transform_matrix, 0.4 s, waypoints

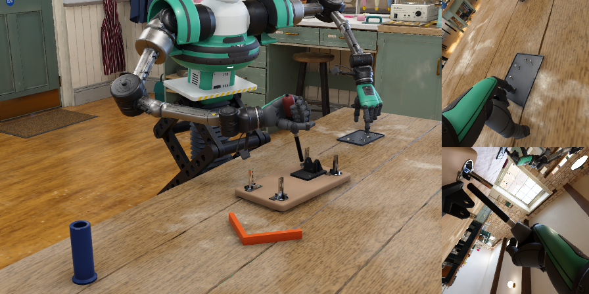R 620 -154 184, 93 36 0, -35 92 18, 0, tips 35 64 103, 20 37 69, 6 36 69, -9 31 66, -21 29 65. L 373 354 26, -15 8 -98, -88 44 17, 52, tips 15 -1 124, 15 -92 125, 6 -44 74, -10 -40 66, -21 -39 60. Base. Camera 1634 -1264 594, -75 59 -31, 62 78 -1
right matrix: -0.060 -0.352 0.934 0.620 0.171 0.918 0.357 -0.154 -0.983 0.181 0.005 0.184; gripper: 0.000; thumb: 0.035 0.064 0.103; index: 0.020 0.037 0.069; middle: 0.006 0.036 0.069; ring: -0.009 0.031 0.066; little: -0.021 0.029 0.065
left matrix: -0.449 -0.880 -0.152 0.373 -0.894 0.441 0.083 0.354 -0.005 0.173 -0.985 0.026; gripper: 0.052; thumb: 0.015 -0.001 0.124; index: 0.015 -0.092 0.125; middle: 0.006 -0.044 0.074; ring: -0.010 -0.040 0.066; little: -0.021 -0.039 0.060
base: 0.000 0.000 0.000

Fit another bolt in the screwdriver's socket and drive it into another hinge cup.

right matrix: -0.065 -0.352 0.934 0.619 0.169 0.918 0.357 -0.154 -0.983 0.181 0.000 0.184; thumb: 0.034 0.065 0.102; index: 0.021 0.044 0.057; middle: 0.005 0.043 0.056; ring: -0.011 0.040 0.051; little: -0.021 0.039 0.047
left matrix: -0.449 -0.883 -0.138 0.380 -0.893 0.444 0.071 0.350 -0.001 0.155 -0.988 0.049; gripper: 0.035; thumb: 0.015 -0.013 0.112; index: 0.015 -0.078 0.107; ring: -0.010 -0.040 0.065
